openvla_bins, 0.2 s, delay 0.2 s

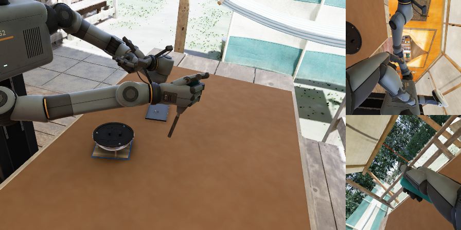R 77 -102 872, 62 -38 69, 78 42 -46, 0, tips 71 93 78, 24 43 92, 6 33 82, -12 35 80. L -196 -241 1032, -75 -53 -39, 24 -78 58, 71, tips 17 13 122, 29 -106 123, 6 -44 75, -13 -40 67. Base. Camera 1478, 10 -83 -55

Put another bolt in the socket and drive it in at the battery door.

121 118 122 128 123 122 0 128 128 128 128 128 128 128 128 128 128 128 128 128 128 128 128 128 128 189 128 128 128 128 128 128 128 128 128 128 128 128 128 128 128
